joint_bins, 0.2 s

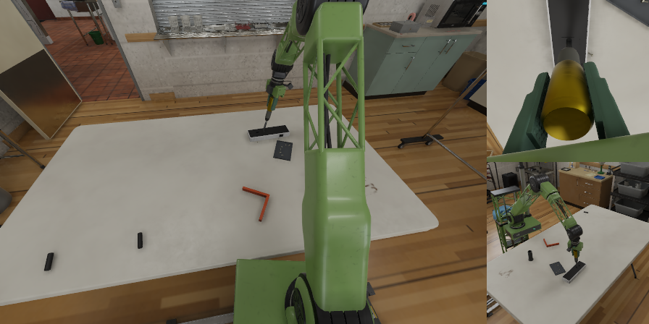R joints -3 42 87 8 54 60, 931 77 190, -4 12 -99, -89 -46 -1, 34. Torso joints 587. Base. Head 2 48. Camera 19 197 747, 67 2 -74, 3 -100 0

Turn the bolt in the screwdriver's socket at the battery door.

128 128 128 128 128 128 0 128 128 128 128 128 128
